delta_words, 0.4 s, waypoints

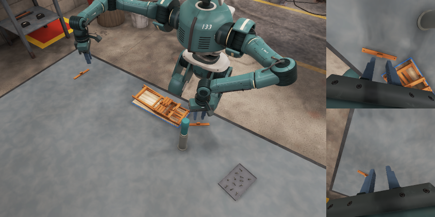R -397 747 982, 1 100 1, 10 0 -99, 28. L 179 881 693, 0 100 1, -100 0 -9, 28. Base. Camera 1704, 0 76 65, 100 0 0

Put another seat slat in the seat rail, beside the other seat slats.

R left 55 down 59 away 49 cw 21 L right 6 down 19 near 2 cw 3 B500500500
